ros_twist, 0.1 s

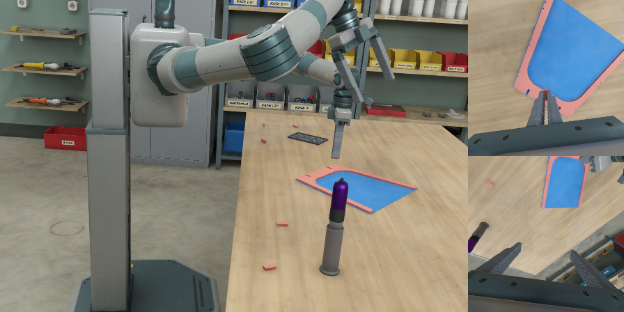R 595 -401 389, 48 -14 -87, 78 53 34, 128. L 645 -52 85, -1 0 -100, -21 -98 0, 7. Base. Camera 55 -1655 632, 14 93 -33, 99 -13 6

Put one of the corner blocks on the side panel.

right_twist: {linear: {x: 0.000, y: 0.000, z: 0.000}, angular: {x: 0.00, y: 0.00, z: 0.00}}
right_gripper: {position: 0.128}
left_twist: {linear: {x: 0.037, y: -0.110, z: -0.073}, angular: {x: -0.01, y: 0.01, z: -0.73}}
left_gripper: {position: 0.000}
cmd_vel: {linear: {x: 0.000, y: 0.000}, angular: {z: 0.00}}
